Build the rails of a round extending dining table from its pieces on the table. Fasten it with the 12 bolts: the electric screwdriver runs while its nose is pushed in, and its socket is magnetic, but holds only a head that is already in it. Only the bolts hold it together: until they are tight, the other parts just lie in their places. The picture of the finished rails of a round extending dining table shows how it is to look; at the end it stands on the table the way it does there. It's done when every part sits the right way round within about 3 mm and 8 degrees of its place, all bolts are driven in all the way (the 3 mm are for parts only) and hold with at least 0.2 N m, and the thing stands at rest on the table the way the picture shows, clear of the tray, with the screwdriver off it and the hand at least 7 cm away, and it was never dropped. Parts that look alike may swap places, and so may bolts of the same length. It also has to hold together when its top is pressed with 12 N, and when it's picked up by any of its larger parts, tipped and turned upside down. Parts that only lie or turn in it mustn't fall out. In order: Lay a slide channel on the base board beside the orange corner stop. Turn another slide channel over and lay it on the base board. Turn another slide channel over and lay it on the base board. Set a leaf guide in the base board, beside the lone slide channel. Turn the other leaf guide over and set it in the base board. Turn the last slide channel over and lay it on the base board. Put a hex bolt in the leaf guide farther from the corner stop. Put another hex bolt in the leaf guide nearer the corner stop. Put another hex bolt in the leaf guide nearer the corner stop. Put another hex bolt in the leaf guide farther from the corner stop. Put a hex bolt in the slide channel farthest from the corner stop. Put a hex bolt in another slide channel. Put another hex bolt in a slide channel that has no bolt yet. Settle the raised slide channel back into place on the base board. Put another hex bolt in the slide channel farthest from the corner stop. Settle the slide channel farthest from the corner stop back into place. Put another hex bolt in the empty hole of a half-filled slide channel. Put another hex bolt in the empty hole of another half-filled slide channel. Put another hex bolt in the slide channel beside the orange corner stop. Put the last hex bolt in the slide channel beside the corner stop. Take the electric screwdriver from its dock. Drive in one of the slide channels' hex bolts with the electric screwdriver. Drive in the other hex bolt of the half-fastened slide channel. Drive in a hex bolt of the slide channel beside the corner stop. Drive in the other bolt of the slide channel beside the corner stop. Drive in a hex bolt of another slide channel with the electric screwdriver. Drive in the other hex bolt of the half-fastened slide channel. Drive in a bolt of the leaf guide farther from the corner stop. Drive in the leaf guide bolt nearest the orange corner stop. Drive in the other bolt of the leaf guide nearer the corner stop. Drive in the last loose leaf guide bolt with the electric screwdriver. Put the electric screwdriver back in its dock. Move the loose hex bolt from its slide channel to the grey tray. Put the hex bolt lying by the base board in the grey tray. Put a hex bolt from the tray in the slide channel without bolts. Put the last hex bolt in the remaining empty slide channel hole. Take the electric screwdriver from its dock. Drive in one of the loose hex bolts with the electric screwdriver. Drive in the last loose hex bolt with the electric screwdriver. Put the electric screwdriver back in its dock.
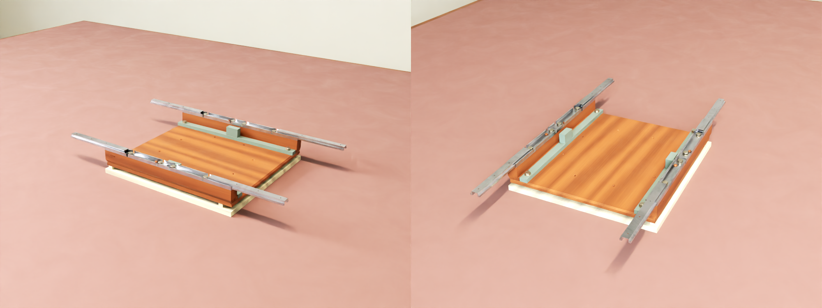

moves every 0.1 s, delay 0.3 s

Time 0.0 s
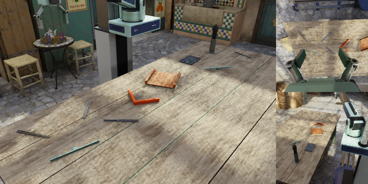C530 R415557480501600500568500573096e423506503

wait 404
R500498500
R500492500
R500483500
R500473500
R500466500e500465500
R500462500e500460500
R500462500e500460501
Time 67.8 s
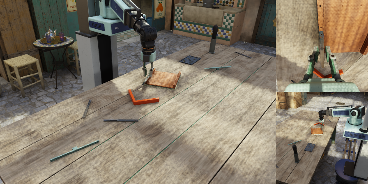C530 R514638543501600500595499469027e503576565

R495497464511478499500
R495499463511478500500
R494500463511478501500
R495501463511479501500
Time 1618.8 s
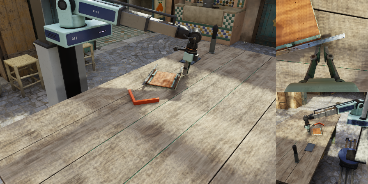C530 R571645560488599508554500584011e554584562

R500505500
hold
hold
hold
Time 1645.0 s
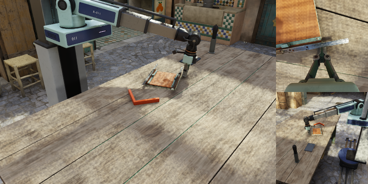C530 R570649561488599506546500589000e554587563

hold
R500501499
R500500499
R500498499
R500494500500500500520
R501490500
R502487499
R503487499
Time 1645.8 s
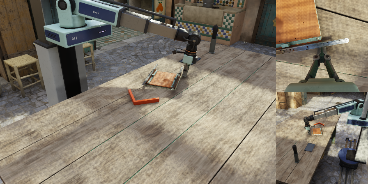C530 R570648561488599506546500589000e554587563

R502489499
hold
hold
hold
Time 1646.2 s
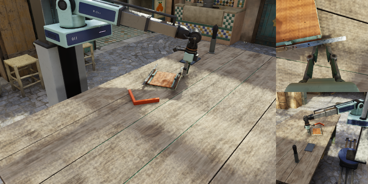C530 R571644561488599506546500589026e555584563

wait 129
R500500500500500500495
R500502501499500498500
R500504501498500496500
R500505502497500495500
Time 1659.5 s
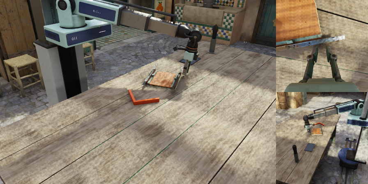C530 R571643561488599506546500589026e555582563

R501506502497500495500
R501506502497500495500
R501506502497499494500
R500505502498499495500
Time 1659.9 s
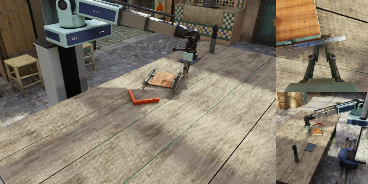C530 R571645561492600504546500589021e552583565

R500504502498500495500
R500503501499500497500
hold
hold
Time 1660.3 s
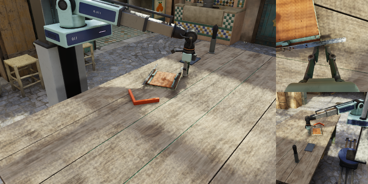C530 R571646562497600501545500589021e550584566

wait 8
R500501500
R500503500
R500505500
R500506500
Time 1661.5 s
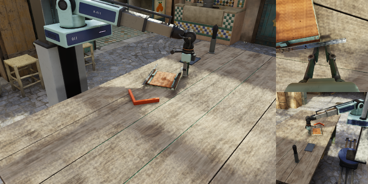C530 R571647562499600500546500589021e549585567

R500505500
R500504500
R500503500
hold
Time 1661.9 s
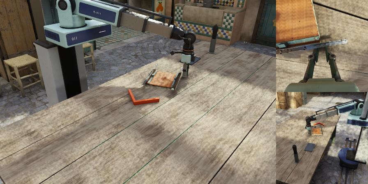C530 R571649562499600500546500589021e549586567

R500502500
R500502500
R500502500
R500500500
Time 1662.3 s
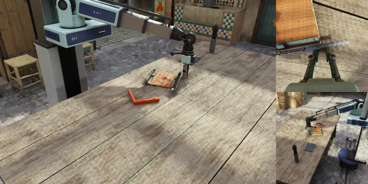C530 R571650562499600500546500589021e549587567

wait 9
R500500500500500500492
hold
hold
hold
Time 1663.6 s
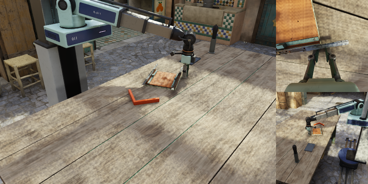C530 R571650562499600500546500589021e549587567

hold
R500500500500500500497
hold
hold
hold
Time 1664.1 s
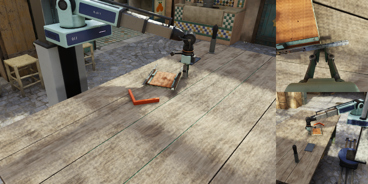C530 R571650562499600500546500589015e549587567

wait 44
R504498498
R508495496
R512485494
R514474495
R514467505500497500500
R514466519500493500500
R515476538500487500500
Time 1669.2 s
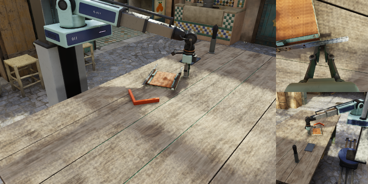C530 R573648561499600500546500589015e551586566

R517487553500482500500
R519496564500479500500
R520500568500478500500
R520500568500478500500
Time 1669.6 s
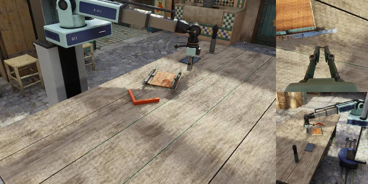C530 R578638565499600500540500592015e555577570

R520500568500477500500
R520500568500477500500
R520500568500477500500
R520500568501478500500
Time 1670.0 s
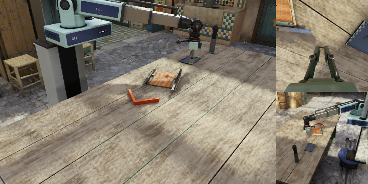C530 R584637587499600500516500599015e561576589

R520500567501478500500
R519501567501478500500
R519502564500479500500
R515511552500483500500
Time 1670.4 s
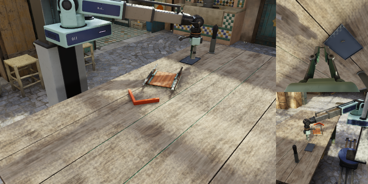C530 R591637609499600499490501600015e568576608

R511521536500488500500
R506528519
R503529508501497500500
R501523503
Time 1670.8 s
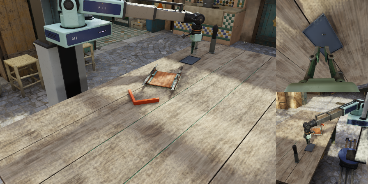C530 R597638630499600499467501594015e574577627

R500516501
R500509500
hold
R500501500
